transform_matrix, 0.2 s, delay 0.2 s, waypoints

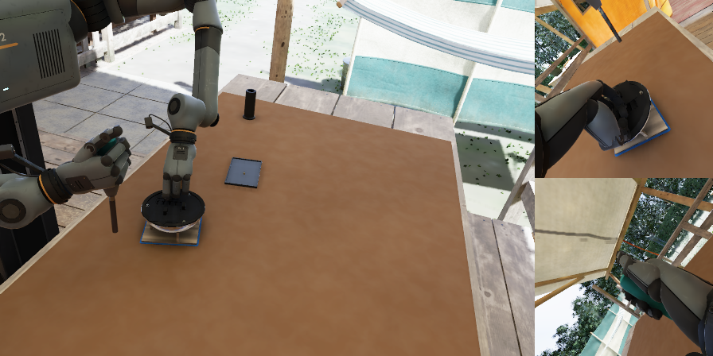R 517 -104 1084, -1 95 32, 98 -4 17, 0, tips 69 94 78, 24 36 85, 6 25 70, -12 22 62. L 479 63 826, 0 -8 -100, -57 82 -7, 0, tips 17 -36 107, 24 -52 108, 6 -44 67, -13 -42 59. Base. Camera 1046 -617 1478, -35 76 -55, 87 48 10
right matrix: -0.177 0.984 -0.015 0.517 -0.322 -0.043 0.946 -0.104 0.930 0.172 0.324 1.084; gripper: 0.000; thumb: 0.069 0.094 0.078; index: 0.024 0.036 0.085; middle: 0.006 0.025 0.070; ring: -0.012 0.022 0.062
left matrix: -0.825 -0.565 -0.003 0.479 -0.563 0.822 -0.083 0.063 0.049 -0.067 -0.997 0.826; gripper: 0.000; thumb: 0.017 -0.036 0.107; index: 0.024 -0.052 0.108; middle: 0.006 -0.044 0.067; ring: -0.013 -0.042 0.059
base: 0.000 0.000 0.000

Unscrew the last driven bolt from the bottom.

right matrix: -0.174 0.984 -0.027 0.517 -0.322 -0.030 0.946 -0.104 0.931 0.173 0.322 1.084; thumb: 0.065 0.096 0.079; index: 0.024 0.034 0.079; middle: 0.006 0.026 0.065; ring: -0.012 0.024 0.057
left matrix: -0.825 -0.564 -0.002 0.479 -0.562 0.823 -0.082 0.062 0.048 -0.067 -0.997 0.825; thumb: 0.019 -0.040 0.106; index: 0.024 -0.050 0.107; ring: -0.013 -0.042 0.060
